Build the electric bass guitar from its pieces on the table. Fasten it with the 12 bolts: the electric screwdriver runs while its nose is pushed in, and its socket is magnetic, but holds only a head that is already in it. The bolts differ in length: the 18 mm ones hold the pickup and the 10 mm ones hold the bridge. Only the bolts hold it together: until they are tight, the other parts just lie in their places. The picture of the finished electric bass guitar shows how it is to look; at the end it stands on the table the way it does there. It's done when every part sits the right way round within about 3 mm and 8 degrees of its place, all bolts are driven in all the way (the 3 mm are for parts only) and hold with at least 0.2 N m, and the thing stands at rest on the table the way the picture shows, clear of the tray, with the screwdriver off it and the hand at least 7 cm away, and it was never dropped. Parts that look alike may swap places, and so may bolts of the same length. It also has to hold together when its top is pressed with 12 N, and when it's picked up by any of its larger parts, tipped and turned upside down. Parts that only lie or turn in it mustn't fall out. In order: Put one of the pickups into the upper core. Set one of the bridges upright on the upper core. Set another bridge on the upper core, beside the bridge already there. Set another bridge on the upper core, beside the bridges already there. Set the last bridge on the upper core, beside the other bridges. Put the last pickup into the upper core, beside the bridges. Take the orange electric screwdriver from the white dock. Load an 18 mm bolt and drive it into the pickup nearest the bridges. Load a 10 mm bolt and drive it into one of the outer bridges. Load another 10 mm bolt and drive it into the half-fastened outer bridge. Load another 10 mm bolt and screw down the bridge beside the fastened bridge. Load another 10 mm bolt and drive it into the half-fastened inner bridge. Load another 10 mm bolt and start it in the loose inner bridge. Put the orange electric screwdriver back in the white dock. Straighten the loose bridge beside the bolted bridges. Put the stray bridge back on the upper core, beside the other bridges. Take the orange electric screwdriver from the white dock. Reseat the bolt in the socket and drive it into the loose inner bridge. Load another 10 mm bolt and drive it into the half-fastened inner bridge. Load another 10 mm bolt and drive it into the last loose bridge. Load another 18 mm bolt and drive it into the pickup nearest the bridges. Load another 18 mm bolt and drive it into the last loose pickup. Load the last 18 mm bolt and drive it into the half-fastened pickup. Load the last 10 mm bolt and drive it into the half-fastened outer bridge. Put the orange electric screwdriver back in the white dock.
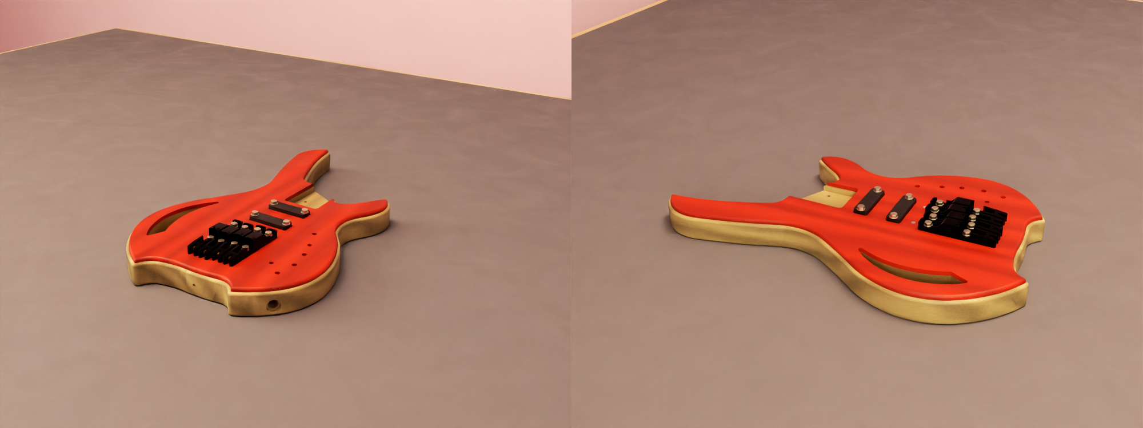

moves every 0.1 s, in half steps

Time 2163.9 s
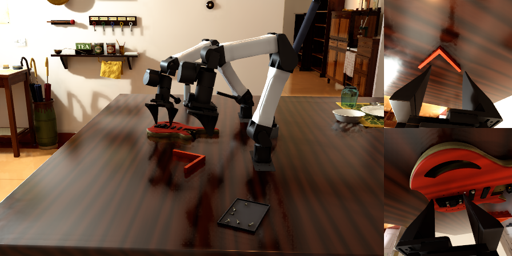C517 R472624655489593466595500470067 L518603559483599501516503401072

hold
hold
R500502500
hold
hold
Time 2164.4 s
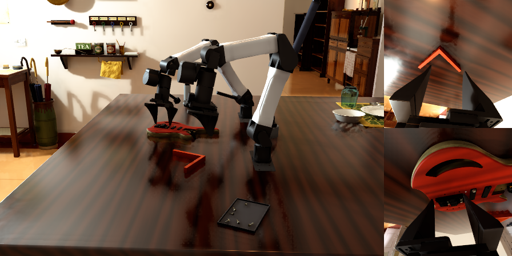C517 R471624655488593466595501469067 L518603559483599501516503401072

hold
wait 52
R504500501
R507498500
R510494500501498498505
R513488502
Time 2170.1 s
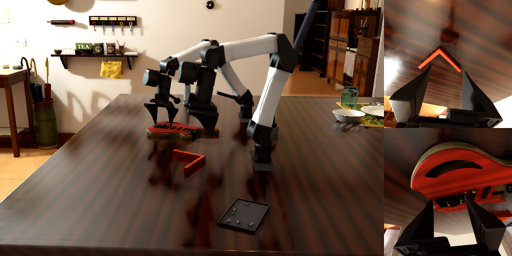C517 R472624655489593466595500470071 L518603559483599501516503401072

R510480502
R509470504
R505468503
R500472500
R500480500
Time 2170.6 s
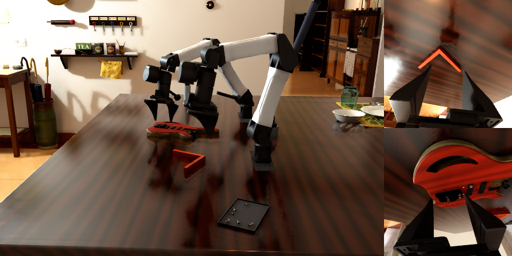C517 R472620655488593465595501470072 L518603559483599501516503401072

hold
hold
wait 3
R502502501
hold
hold
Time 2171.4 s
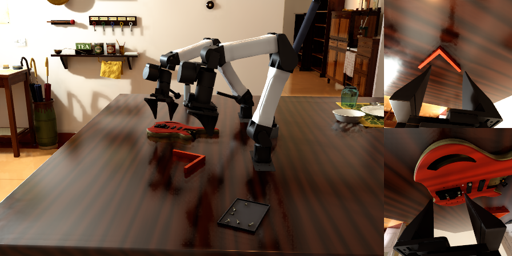C517 R472619655489593466595500470072 L518603559483599501516503401072

hold
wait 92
R508500498503494499496
R518498495508486503500
R539494483514472507500
R564492467520456509496
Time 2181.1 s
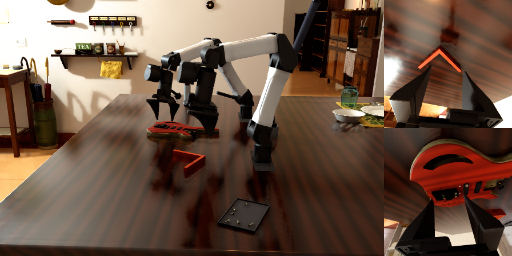C517 R475619653490594467597502476064 L518603559483599501516503401072

R586488450525440513500
R601488441529432515496
R611488438529428515500
R611488441526428515496
R600492443521436515500
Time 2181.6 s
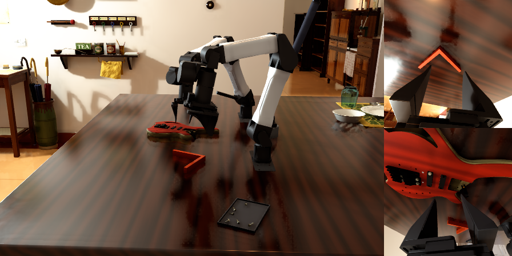C517 R496617639494597477598510518056 L518603559483599501516503401072

R579502453515450513496
R551514465509466511500
R523528477506480509496
R503530485
R492522490498494506496
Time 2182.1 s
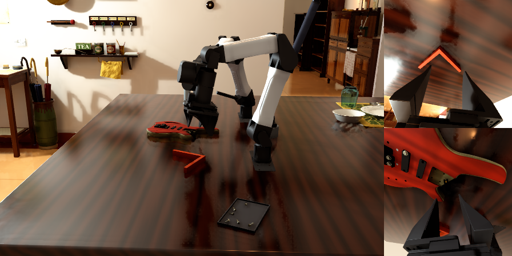C517 R505620634495598482592511537048 L518603559483599501516503401072

R492514494
R493508495498498503496
hold
R495502497499500502496
hold
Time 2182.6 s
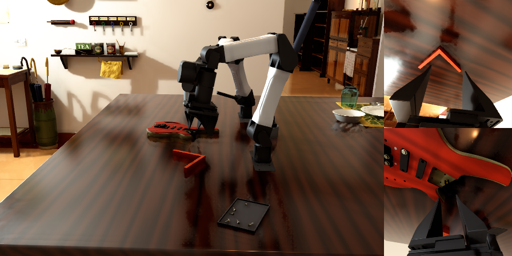C517 R505622634494598481592513537036 L518603559483599501516503401072

R497500498501500503496
hold
R497500498501500503496
R496500499499500502500
R496500499499500502496
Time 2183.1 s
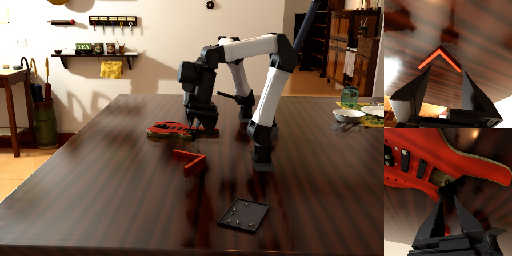C517 R505622633494598482592513537028 L518603559483599501516503401072

hold
R497500498499500502495
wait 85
R498506496
R499510494
R500516493
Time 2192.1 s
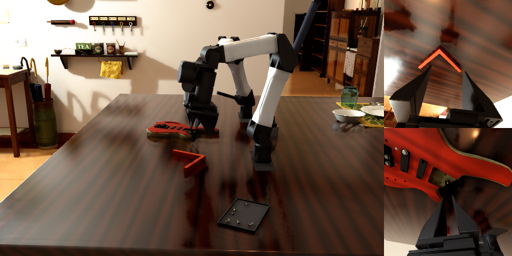C517 R505622633493598481592513537019 L518603559483599501516503401072

R502518494
R503522495
R503522495
R499520497
R494518498
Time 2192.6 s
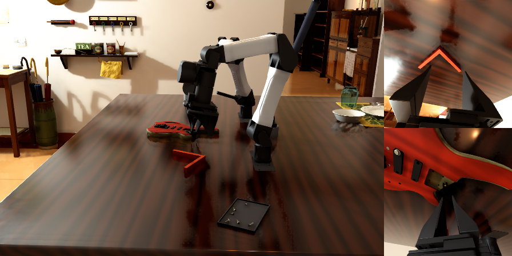C517 R506625633494598482592513538019 L518603559483599501516503401072

R493516500
R493514500
R493514500
R494514501
R494514501
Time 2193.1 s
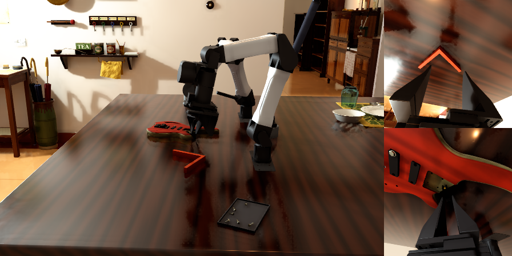C517 R505627633493598481592513537019 L518603559483599501516503401072

hold
hold
R496504499
hold
hold
hold
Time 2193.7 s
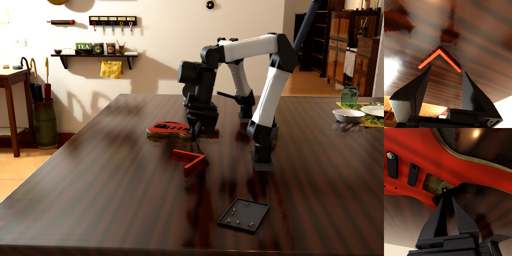C517 R505628634493598481592513537019 L518603559483599501516503401072

R497502501500500500496
hold
R498502499500498500496
R498502499500498500496
R498502499500498500497
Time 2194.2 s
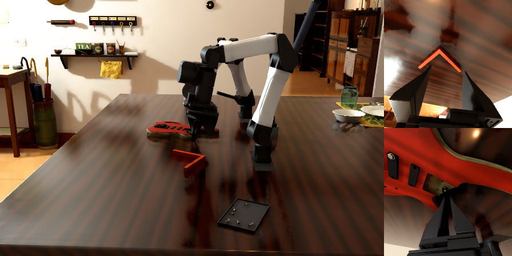C517 R505628634493598481592513537010 L518603559483599501516503401072

R498502499500498500497
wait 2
R500500500
R502496504
R504488505
R505476503
R512468496498500496500
R526464484492502490500
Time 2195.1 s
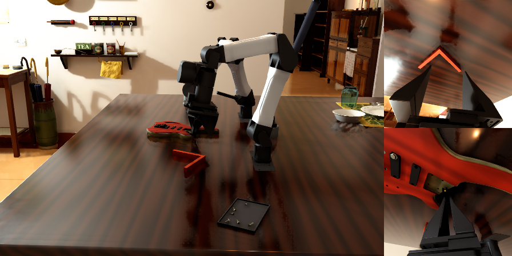C517 R505626634493598481592514538009 L518603559483599501516503401072

R540468467484506481500
R553478444477506474500
R560490427472508471500
R565498421468506468500
R564508425472506471500
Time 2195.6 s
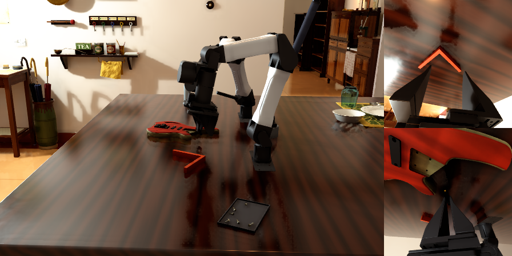C517 R512622625503595470593508535009 L518603559483599501516503401072

R557512432474504475500
R544518448
R532524468487502486500
R519526484
R508524491496502495500
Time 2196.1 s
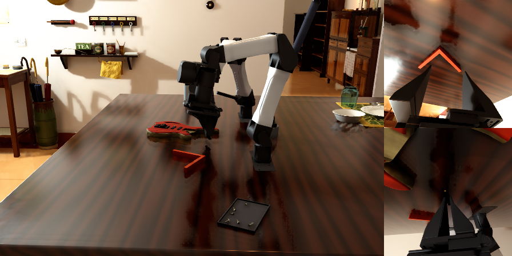C517 R521626618513591461594501533009 L518603559483599501516503401072

R503518492
hold
hold
hold
hold
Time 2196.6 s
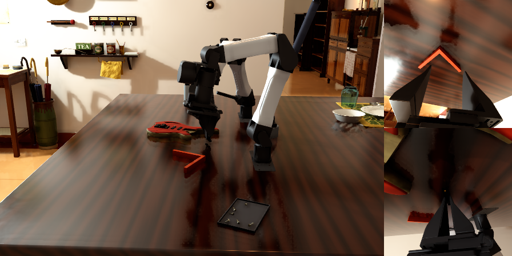C517 R521627617513591460594501533009 L518603559483599501516503401072

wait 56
R501502496
R499504494
R498506492
R498508492
R500512493
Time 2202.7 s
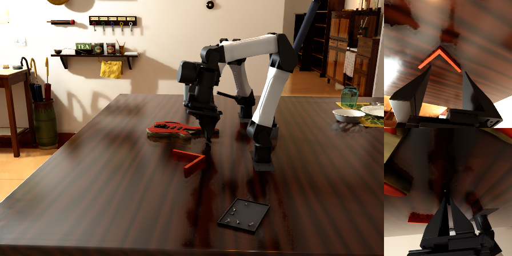C517 R520628617513591460594500533009 L518603559483599501516503401072

R501514496
R502514497
R502514497
hold
R501506496
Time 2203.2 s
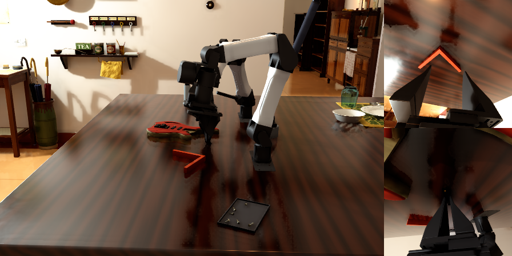C517 R521630617514591460594500533009 L518603559483599501516503401072

R502504497498500499517
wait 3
R499502497
R500498500
R501492503
R501482506500504500500
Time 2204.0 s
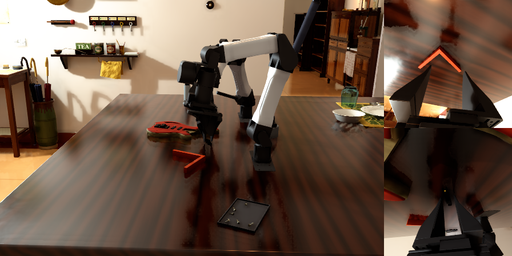C517 R520630618513591460594500533026 L518603559483599501516503401072

R500472507502512501540
R497466505502528501540
R492468502502550501540
R490474500503572499500
R491482499501592498500
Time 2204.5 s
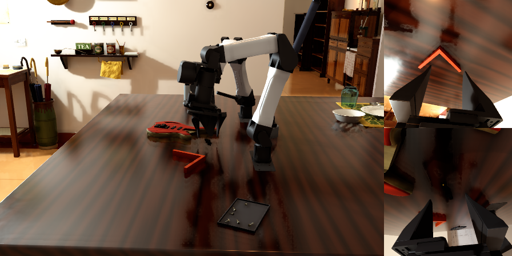C517 R520625618505591459599500514075 L518603559483599501516503401072

R493488500501606498500
R495492504501612498500
R497496505503614499500
R498500510506616499500
R499502512507616500500
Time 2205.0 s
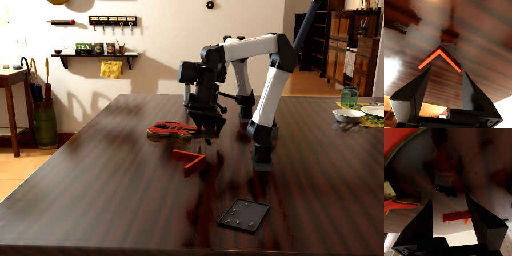C517 R521625619484592465590499457075 L518603559483599501516503401072

R500502514507616500500
R503502514507614500500
R503502514507610500500
R502504511507598500500
R500506507504582501500
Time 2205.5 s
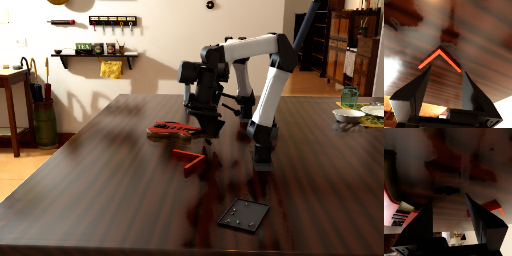C517 R521624619468593482551500414075 L518603559483599501516503401072

R499512504504560501500
R499518502502538501500
R500520500502520501500
R498518499
R498514499
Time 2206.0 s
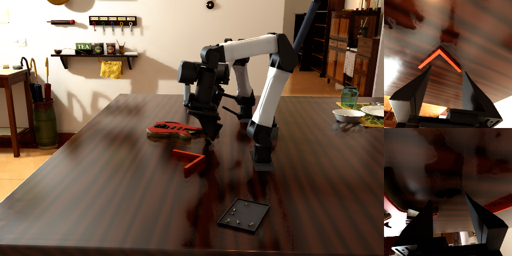C517 R522627619466593489533501406075 L518603559483599501516503401072

hold
hold
hold
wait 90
R495504497
R491506496
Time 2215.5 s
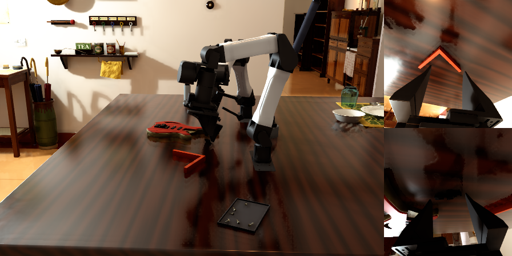C517 R522627619466593490533502406075 L518603559483599501516503401072

R491510496
R492510497
R494508498
hold
hold
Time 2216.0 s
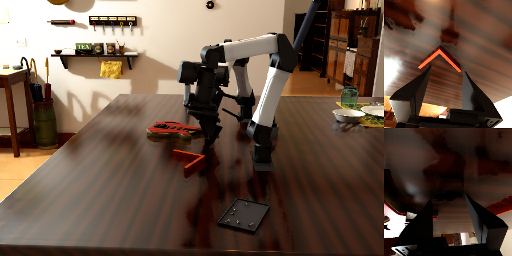C517 R521629619466593490532502405075 L518603559483599501516503401072

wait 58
R497504498
R497506498
R497508498
R498510499
R500510500
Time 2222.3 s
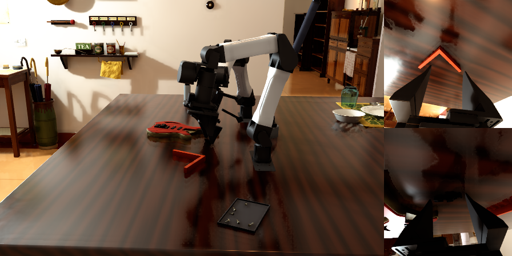C517 R521629619465593490532501405075 L518603559483599501516503401072

R500508500499500502496
hold
R497502498499500502496
hold
R497502498499500502496
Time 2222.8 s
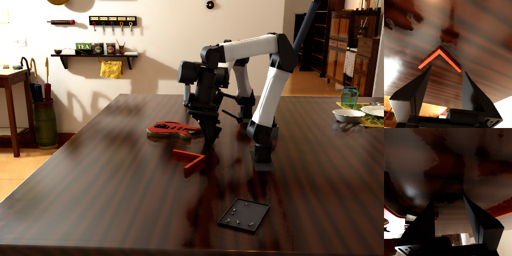C517 R521630619465593490532501405063 L518603559483599501516503401072

hold
R498502499499500502496
hold
R498500499
R499496502
R501488506500500500500
R501472513504492498500
R496458519506482495500
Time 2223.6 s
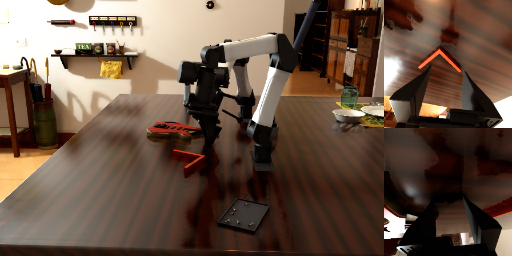C517 R521629619465593489532501405063 L518603559483599501516503401072

R478444531507466490500
R456438545508450488500
R432440563508436488500
R415446573505426489500
R407454582503420492500
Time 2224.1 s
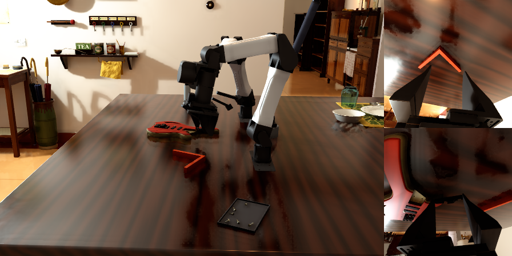C517 R510619626471595484551501414063 L518603559483599501516503401072

R405462585502416494500
R405474585499416494500
R403484584498414496500
R403494584496416499500
R403504584494420501500
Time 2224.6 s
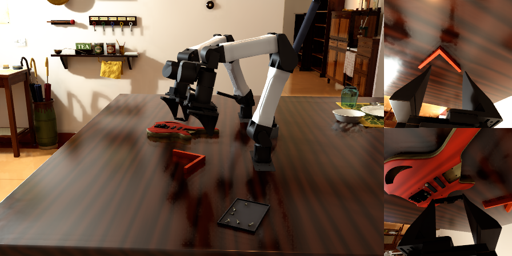C517 R490614643481595474580500441063 L518603559483599501516503401072

R409514578493428503500
R419522568492440504500
R440532548
R461536531494474501500
R479532512
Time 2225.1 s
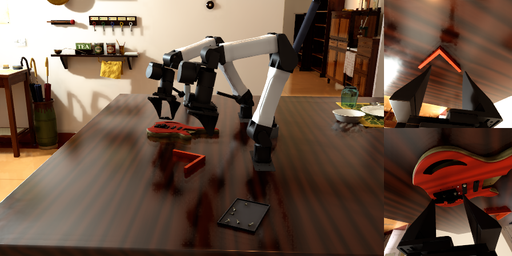C517 R475618657488594468594500466063 L518603559483599501516503401072

R487526501
hold
hold
hold
hold
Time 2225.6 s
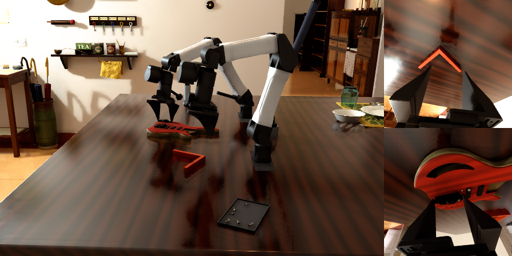C517 R474621657489594467595500468063 L518603559483599501516503401072

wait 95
R497504498
hold
R496506499
R498510499
R500512500
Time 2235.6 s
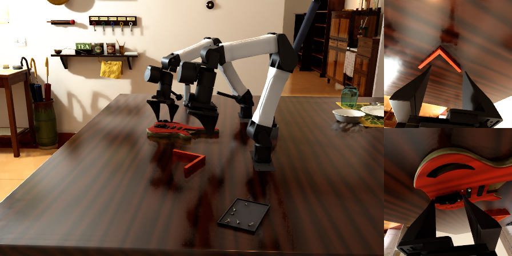C517 R473621658489594466595500468063 L518603559483599501516503401072

R500512500
R497510498
R495510497
R495510497
R498510496
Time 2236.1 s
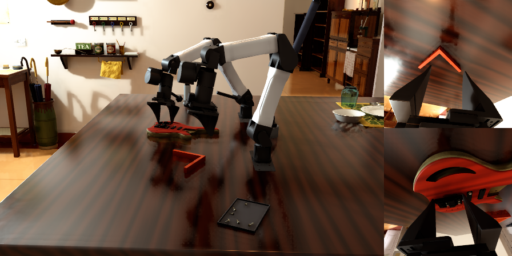C517 R474623658489594467595500469063 L518603559483599501516503401072

hold
hold
hold
hold
R498500496
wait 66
R497502493
R497504493
R496504492
hold
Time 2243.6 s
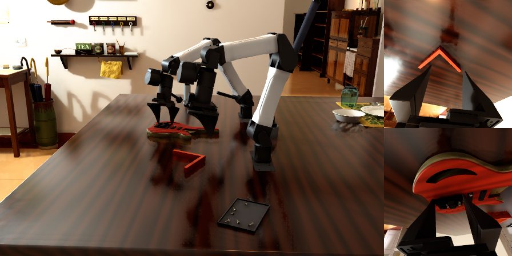C517 R474624658489594466595500469063 L518603559483599501516503401072

R495504494
hold
R495502494
hold
hold
hold
hold
hold
hold
hold
hold
hold
hold
hold
hold
hold
hold
hold
hold
hold
hold
hold
hold
hold
hold
hold
hold
hold
hold
hold
hold
hold
hold
hold
hold
hold
R498502496
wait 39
R498504496
R499504497
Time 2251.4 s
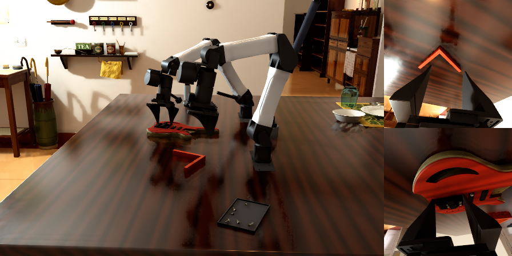C517 R473625657489594466595500469063 L518603559483599501516503401072

hold
hold
hold
R498500496497498501514
R498500496497498501504
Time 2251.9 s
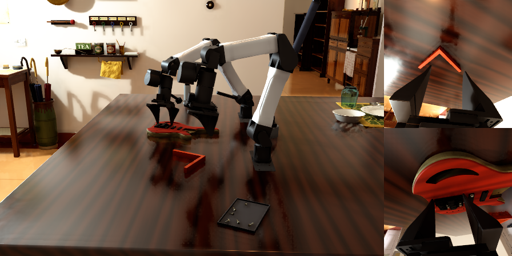C517 R473625657489594466595500469069 L518603559483599501516503401072

hold
R501498496
R502496497499498502500
R502494497
R501492498
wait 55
R502494501
R501494503
hold
R499494502
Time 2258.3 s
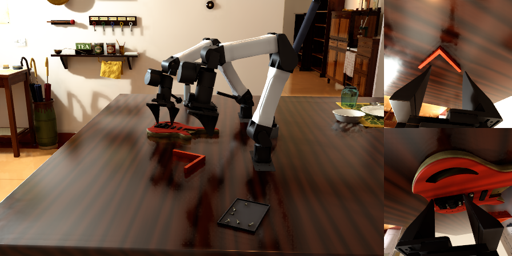C517 R473624657489593466595500469067 L518603559483599501516503401072

R499496502
R499496502
hold
R501500503
hold
hold
hold
hold
hold
hold
hold
hold
hold
hold
hold
hold
hold
hold
hold
hold
hold
hold
R500498500
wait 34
R500500500
hold
R500502500
R499502502
R497502501
R496502502
hold
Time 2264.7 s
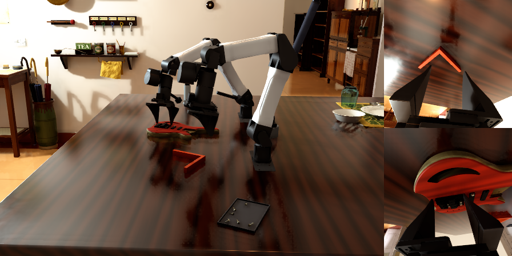C517 R472624658488593466595501469067 L518603559483599501516504401072

hold
hold
hold
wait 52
R503500499
R506496499500498500505
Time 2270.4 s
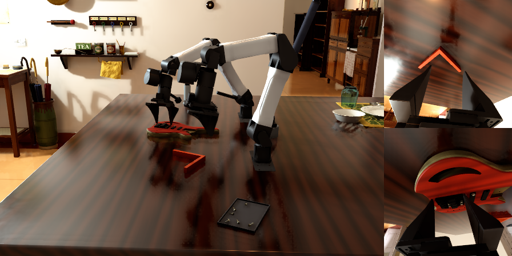C517 R472624658488593466595501469067 L518603559483599501516504401072

R510492500
R510484502
R508472503
R503466502
R500470500
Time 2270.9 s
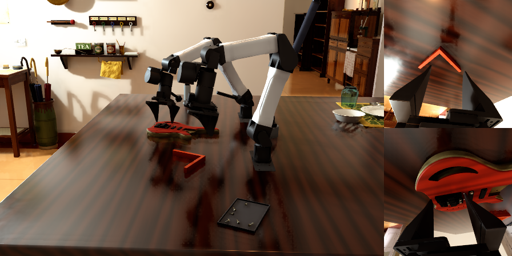C517 R473622658488593465595501469072 L518603559483599501516504401072

R500476500
hold
hold
hold
hold
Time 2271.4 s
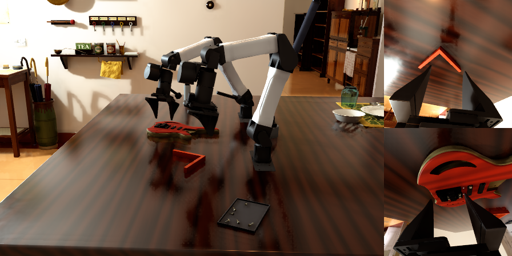C517 R472619658488593465595501469072 L518603559483599501516504401072

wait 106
R502500501
R497496505499504502500
R489488509498510506503
R481478528494520513500
R469466549490534522500
